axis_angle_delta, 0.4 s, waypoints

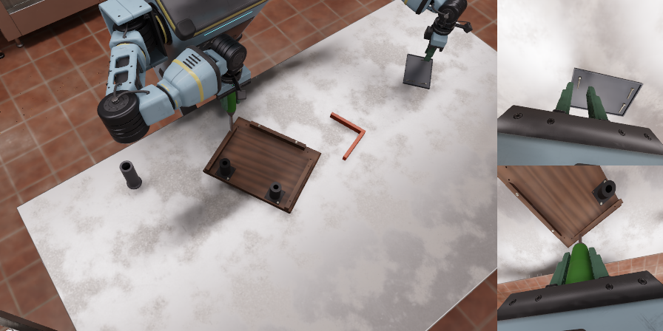R 337 -109 954, 0 0 -100, -1 -100 0, 33. L 480 672 800, 0 0 -100, 61 -79 0, 26. Base. Camera 986 -524 1961, -39 29 -88, 59 81 1

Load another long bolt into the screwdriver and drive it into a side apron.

right position: 0.1 -0.1 -0.5; rotation: 0.86 -0.44 0.24 0.4; gripper: 0.0
base: 0.0 0.0 0.0
